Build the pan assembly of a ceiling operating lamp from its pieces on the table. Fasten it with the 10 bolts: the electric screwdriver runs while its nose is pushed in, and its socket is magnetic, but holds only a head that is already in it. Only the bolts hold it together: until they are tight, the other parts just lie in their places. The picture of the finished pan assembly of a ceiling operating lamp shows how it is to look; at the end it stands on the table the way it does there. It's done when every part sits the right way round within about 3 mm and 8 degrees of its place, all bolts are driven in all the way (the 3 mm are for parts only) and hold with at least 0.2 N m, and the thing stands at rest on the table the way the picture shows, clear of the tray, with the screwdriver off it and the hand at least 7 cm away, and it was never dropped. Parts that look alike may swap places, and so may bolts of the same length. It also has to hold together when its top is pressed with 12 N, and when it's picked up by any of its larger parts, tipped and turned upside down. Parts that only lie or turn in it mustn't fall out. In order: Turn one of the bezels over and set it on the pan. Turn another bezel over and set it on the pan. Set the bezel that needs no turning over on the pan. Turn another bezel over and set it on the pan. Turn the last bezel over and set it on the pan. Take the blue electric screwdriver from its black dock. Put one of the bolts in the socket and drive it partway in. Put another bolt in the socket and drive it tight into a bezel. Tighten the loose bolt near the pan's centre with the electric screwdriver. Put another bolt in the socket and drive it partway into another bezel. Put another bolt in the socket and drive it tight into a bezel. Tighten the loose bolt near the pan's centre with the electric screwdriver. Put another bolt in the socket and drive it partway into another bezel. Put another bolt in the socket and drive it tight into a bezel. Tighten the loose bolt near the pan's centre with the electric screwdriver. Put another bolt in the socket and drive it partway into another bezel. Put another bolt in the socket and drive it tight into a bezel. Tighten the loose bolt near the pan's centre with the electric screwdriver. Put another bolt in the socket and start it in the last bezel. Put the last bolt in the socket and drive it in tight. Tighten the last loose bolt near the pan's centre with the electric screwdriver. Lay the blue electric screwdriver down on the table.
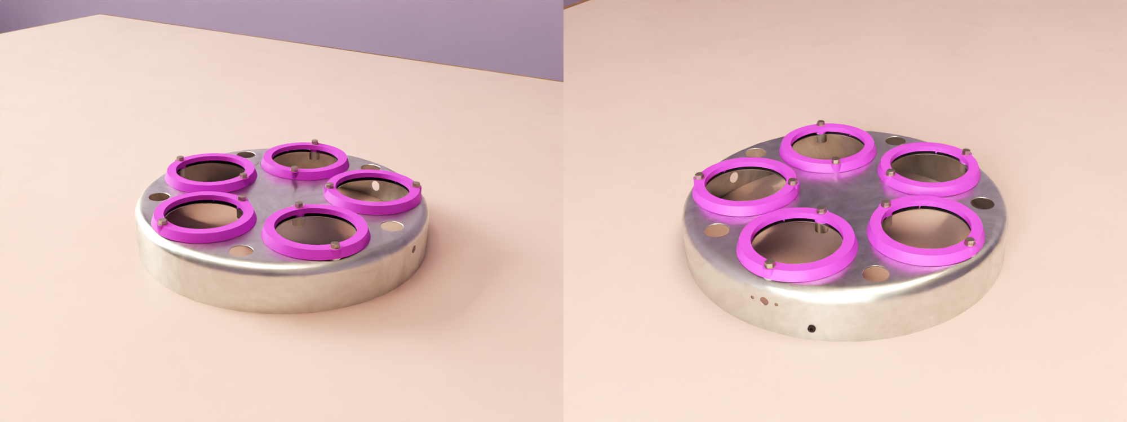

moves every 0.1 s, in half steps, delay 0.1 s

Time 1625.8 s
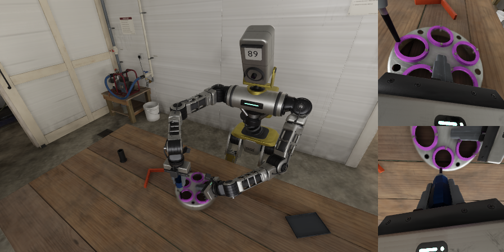C533 R480674399499600500594501467033e481617471 L499702416430551550558501581000e601673422

hold
hold
hold
hold
hold
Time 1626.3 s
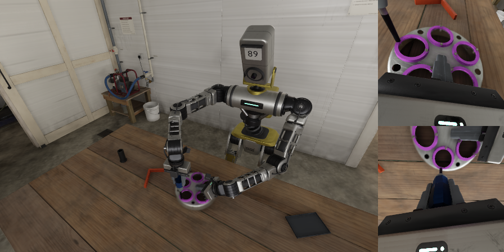C533 R480674399499600500594501467033e481617471 L499702416430551550558501581000e601673422

hold
hold
hold
hold
hold
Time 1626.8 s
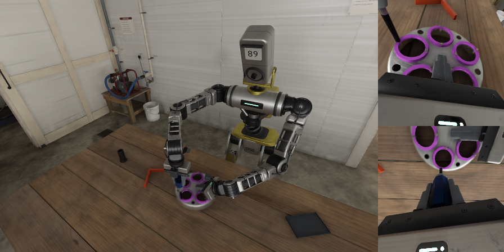C533 R480674399499600500594501467033e481617471 L499702416430551550558501581000e601673422

hold
hold
hold
hold
R500506500
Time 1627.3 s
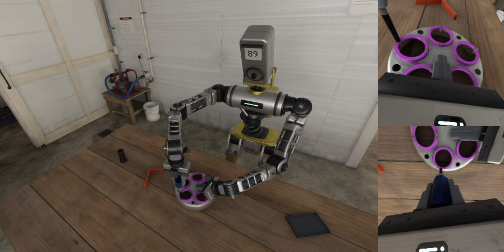C533 R480674399499600500594501467033e481617471 L499702416430551550558501581000e601673422

R500498500
R500492500
R500488500
R501480502
R505470504
